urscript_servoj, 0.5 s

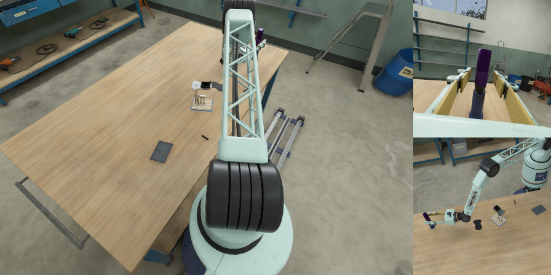R joints 62 79 68 -137 64 -22, 420 -1162 142, -17 -99 0, -99 17 0, 70. Torso joints 166. Base. Camera 19 149 825, 31 -49 -81, -84 -54 0
servoj([1.0767, 1.3808, 1.1841, -2.3913, 1.1232, -0.3788])
rq_move(154)
set_torso([0.166])
set_base([0.000, 0.000, 0.0000])

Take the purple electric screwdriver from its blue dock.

rq_move(220)
